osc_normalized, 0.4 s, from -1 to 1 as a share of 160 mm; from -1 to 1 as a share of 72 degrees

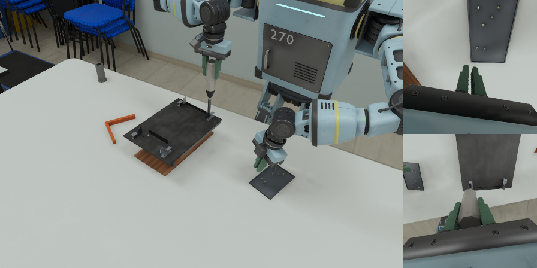R 386 -157 306, 0 0 -100, 18 -98 0, 33. L 457 116 85, 7 -18 -98, 41 90 -14, 7. Base. Camera 1107 371 826, -59 -46 -67, -63 77 3

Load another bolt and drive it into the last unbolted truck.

[0.004, -0.001, -0.129, 0.000, 0.000, 0.000, 0.98, -0.028, 0.122, -0.206, 0.078, -0.047, -0.116, 0.85, 0.000, 0.000, 0.000]
